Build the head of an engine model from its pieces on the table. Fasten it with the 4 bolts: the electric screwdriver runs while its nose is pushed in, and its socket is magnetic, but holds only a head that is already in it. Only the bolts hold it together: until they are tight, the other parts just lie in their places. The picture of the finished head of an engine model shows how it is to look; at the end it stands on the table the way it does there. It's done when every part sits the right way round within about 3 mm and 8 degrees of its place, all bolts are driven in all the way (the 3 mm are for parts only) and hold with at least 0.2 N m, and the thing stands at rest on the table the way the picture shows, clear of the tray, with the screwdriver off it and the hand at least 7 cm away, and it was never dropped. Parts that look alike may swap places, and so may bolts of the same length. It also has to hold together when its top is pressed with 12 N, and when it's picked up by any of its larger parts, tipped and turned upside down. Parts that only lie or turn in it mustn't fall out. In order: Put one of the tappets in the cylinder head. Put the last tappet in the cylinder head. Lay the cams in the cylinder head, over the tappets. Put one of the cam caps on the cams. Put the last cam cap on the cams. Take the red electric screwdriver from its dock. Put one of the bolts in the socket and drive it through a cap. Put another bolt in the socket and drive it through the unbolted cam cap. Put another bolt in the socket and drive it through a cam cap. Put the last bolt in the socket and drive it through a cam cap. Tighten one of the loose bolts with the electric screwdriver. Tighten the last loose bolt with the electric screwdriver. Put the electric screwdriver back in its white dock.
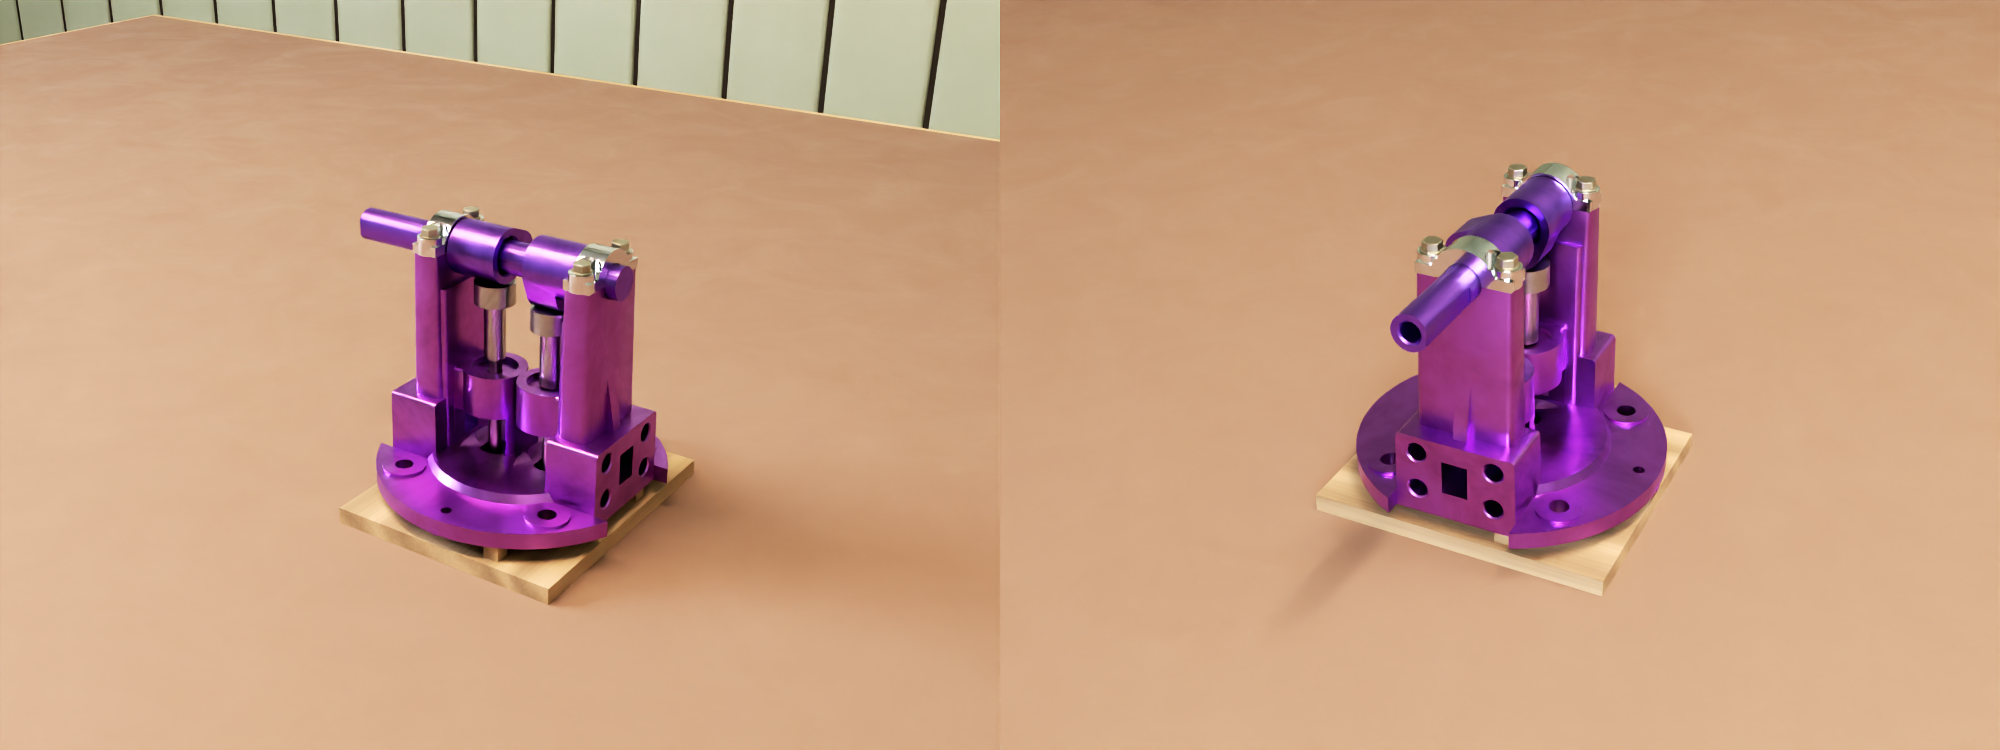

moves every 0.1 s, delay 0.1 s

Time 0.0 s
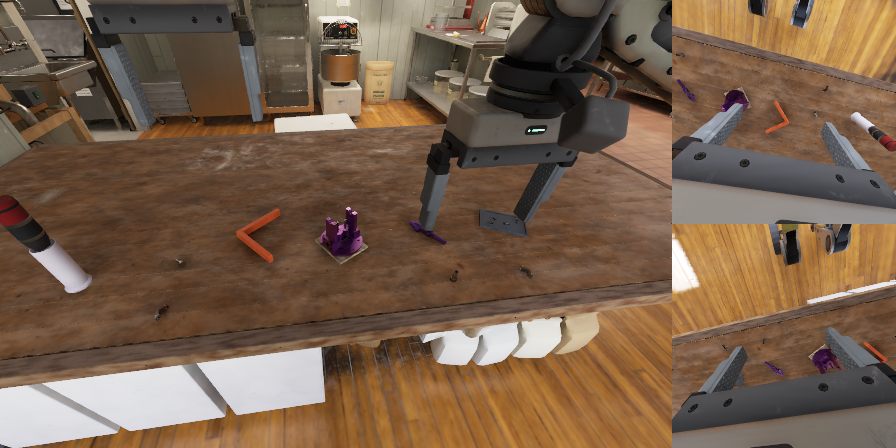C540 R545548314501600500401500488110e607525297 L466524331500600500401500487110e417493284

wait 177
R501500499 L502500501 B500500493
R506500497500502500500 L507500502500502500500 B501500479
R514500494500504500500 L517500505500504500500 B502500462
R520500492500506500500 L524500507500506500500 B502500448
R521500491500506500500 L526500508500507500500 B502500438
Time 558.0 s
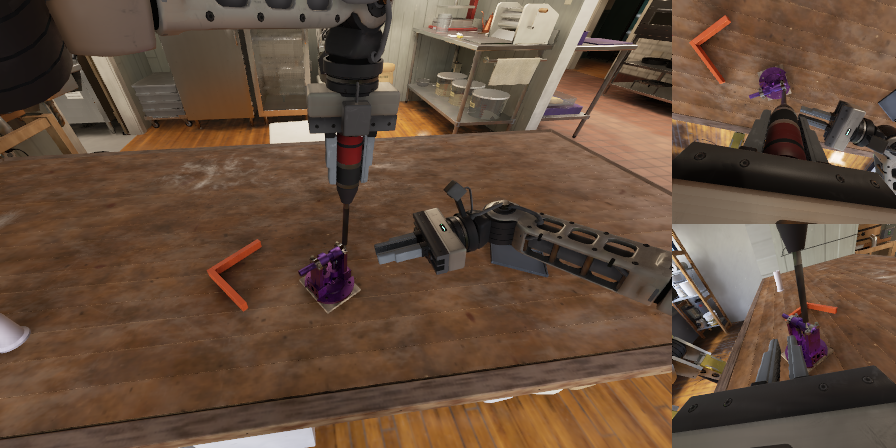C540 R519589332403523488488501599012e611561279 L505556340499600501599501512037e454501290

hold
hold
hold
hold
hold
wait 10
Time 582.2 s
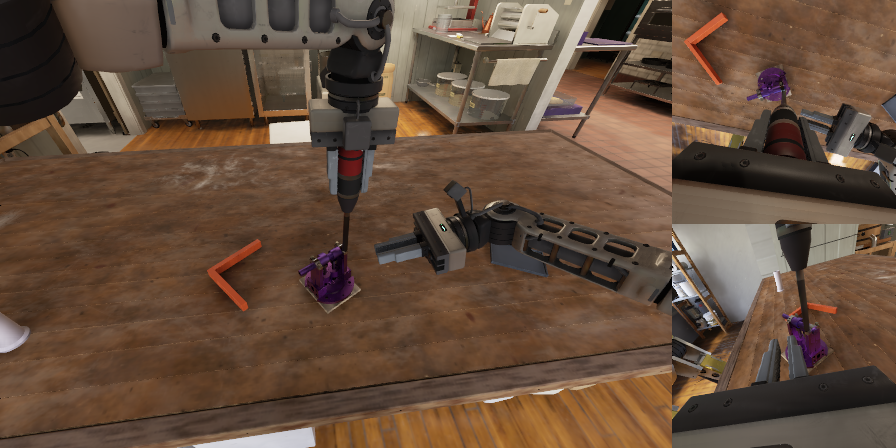C540 R519589332404523488488501599012e611561279 L506560340498600501599502513037e454503291

hold
hold
hold
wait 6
L500504500
hold
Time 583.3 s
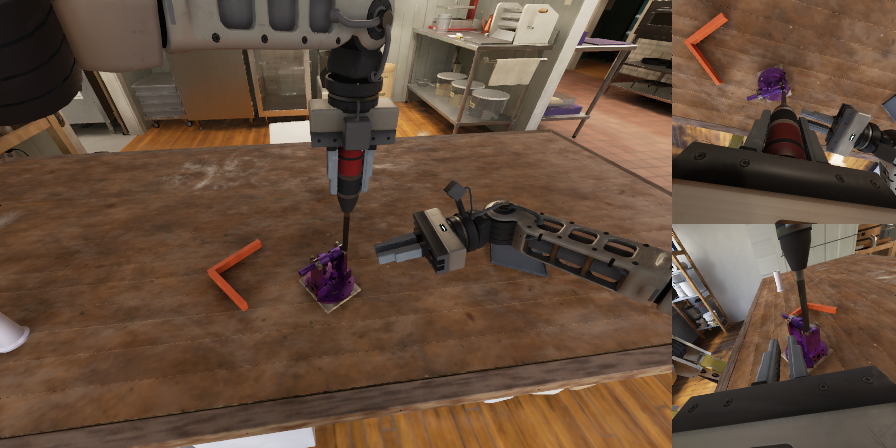C540 R519589332404523488488501599012e611561279 L506560340498600501599502513037e454503291

L500504500
hold
L500504500
L500504501
hold
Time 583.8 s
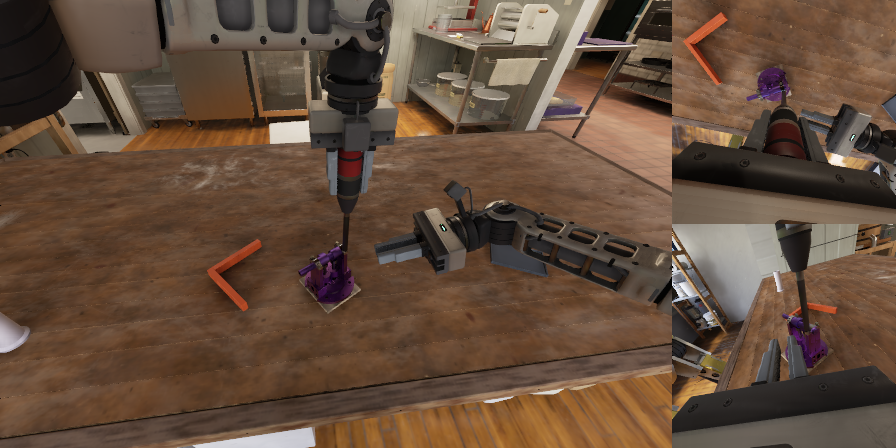C540 R519589332404523488488500599012e611561279 L506561340498600501599501513037e453503291

L501504501
hold
hold
hold
L500504500
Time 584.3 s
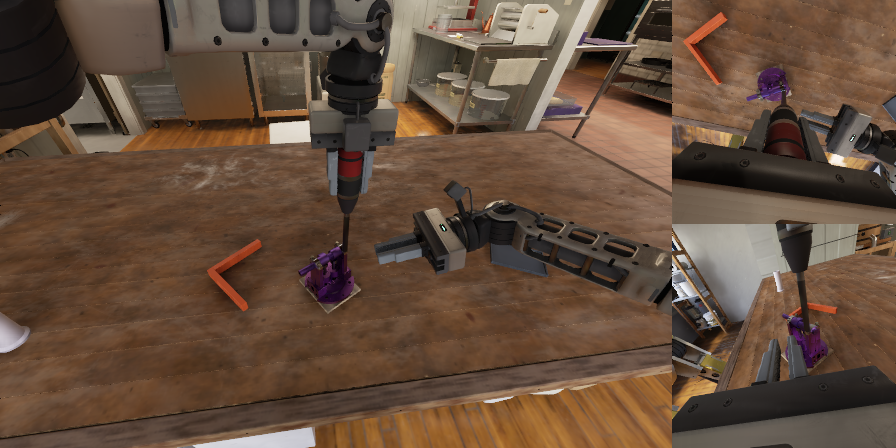C540 R519589332404523488488500599012e611561279 L506561340498600500599502513037e454503291

hold
L500504501
L500504501
L500505500
hold
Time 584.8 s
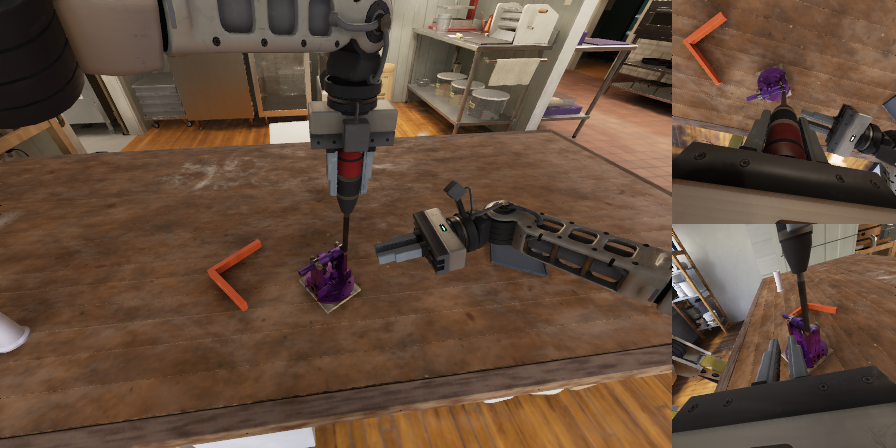C540 R519589332404523488488500599012e611561279 L506561340499600500599501513037e453503291

hold
hold
L500504500
hold
L500504500500500500500
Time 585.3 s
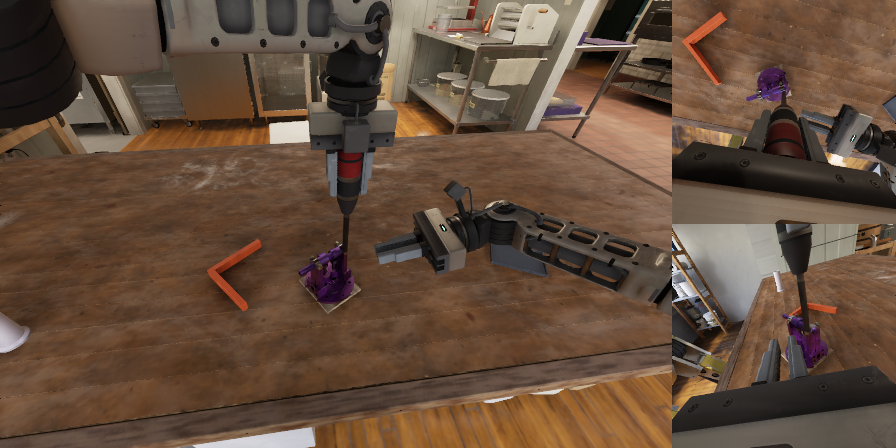C540 R519589332404523488488500599012e611561279 L506561340499600501599501513037e453503291

hold
hold
hold
L500504500
hold
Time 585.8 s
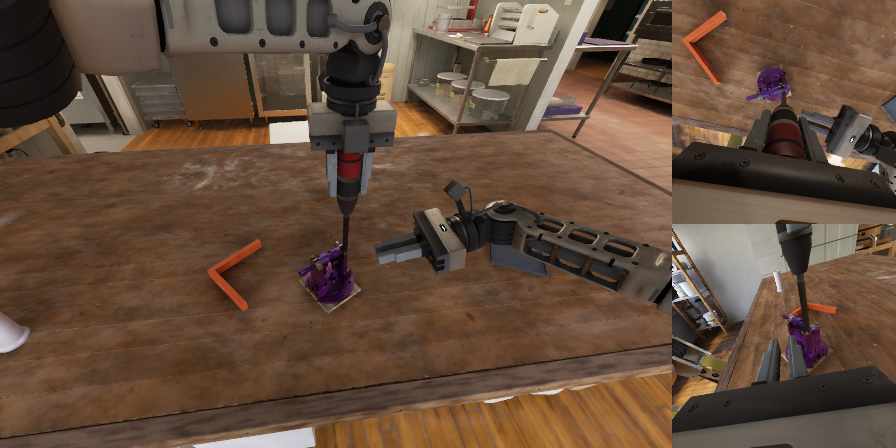C540 R519589332404523488488500599012e611561279 L506562340499600501599501513037e453503291

hold
hold
hold
hold
hold
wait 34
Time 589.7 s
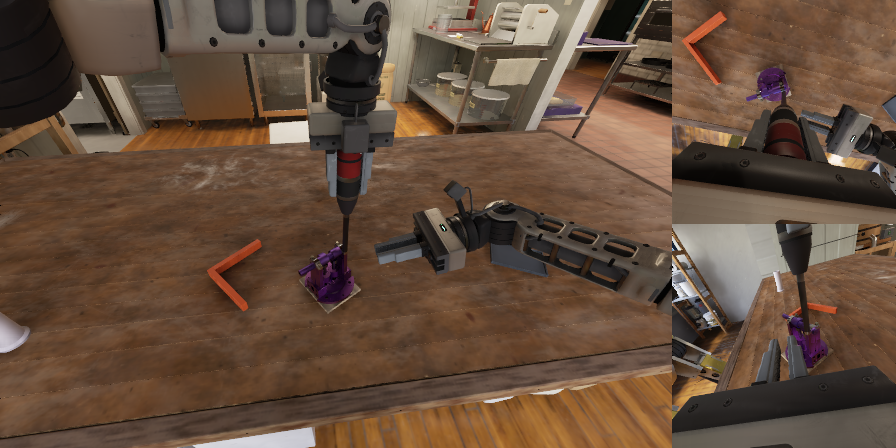C540 R519589332404523488488500599012e611561279 L506562340499600501599501513037e453503291

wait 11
L500503500
L500501500
L500500500
L500499500
L500499500500499500500
L500500500500497500500
L500499500500497500500
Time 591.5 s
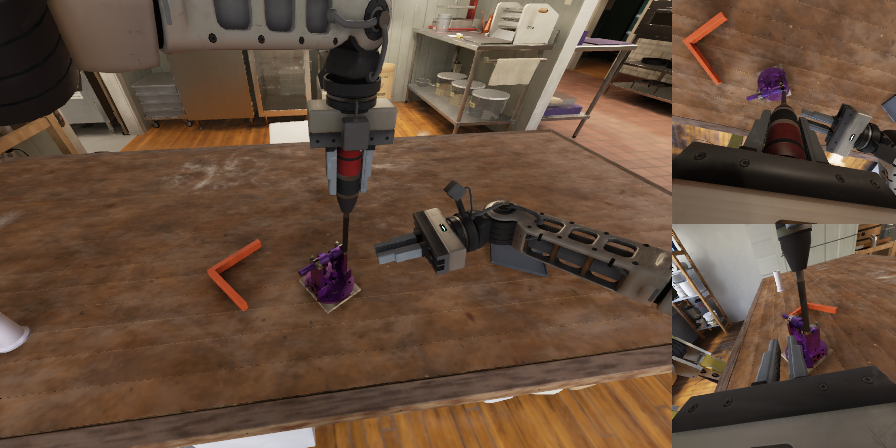C540 R519589332403523488488501599012e611561279 L506561340499600500599501513037e453503291

L500498500
L501497500
L500495500
L500494500
L500493500
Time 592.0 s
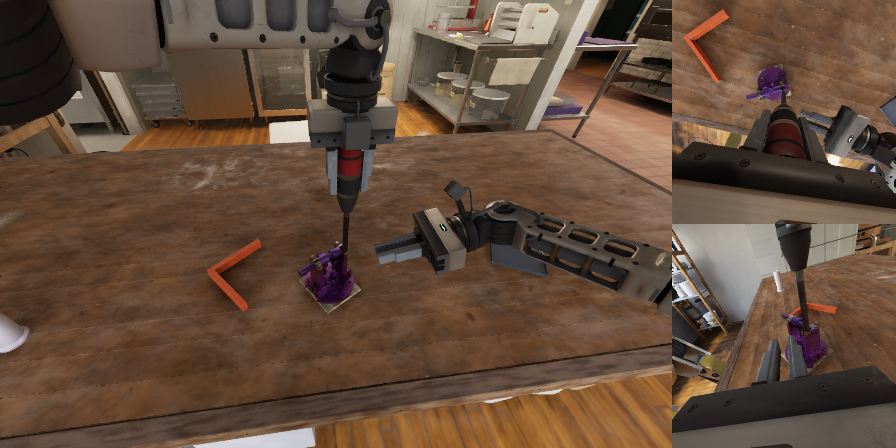C540 R519589332403523488488501599012e611561279 L506560340499600500599501516037e453502291

L498495502
L493496507500501500500
L490497510500502500500
L491497510500502500500
L494498507501502500500
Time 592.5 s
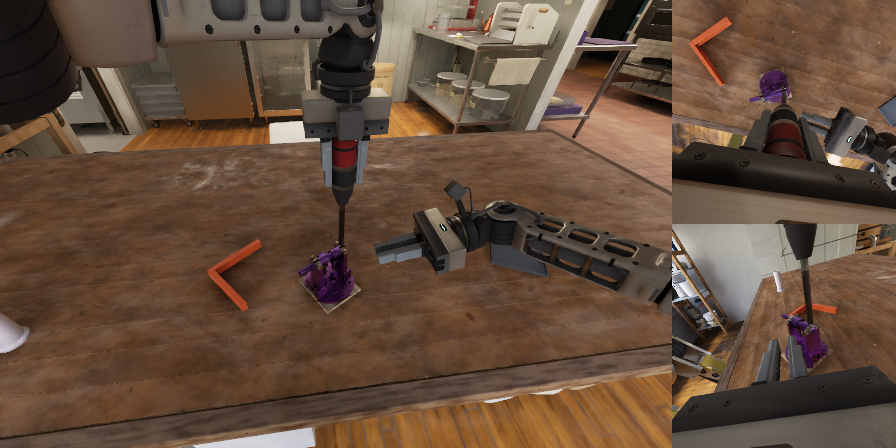C540 R519589332404523488488501599012e611561279 L503558343499600500599501515037e453503291

L497500503
L499501501
hold
hold
hold
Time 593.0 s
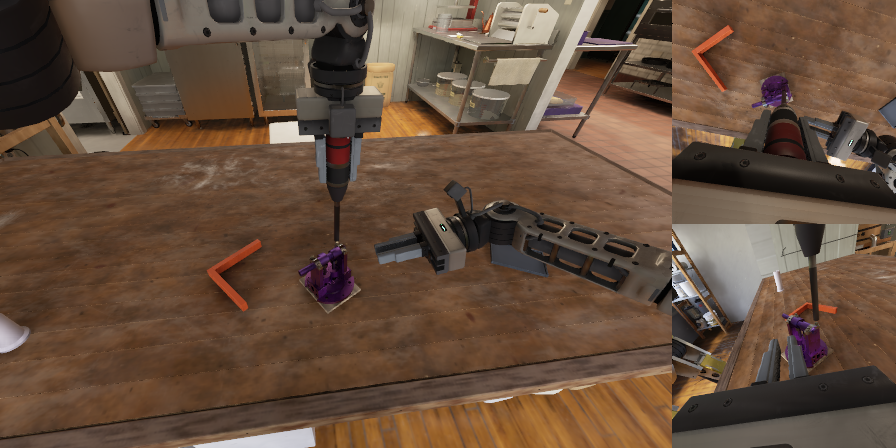C540 R519589332404523488488501599012e611561279 L502558345499600501599501513037e452503291

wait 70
L500500499
L501501499
L501501499
L500501499
L500501500
L500501500
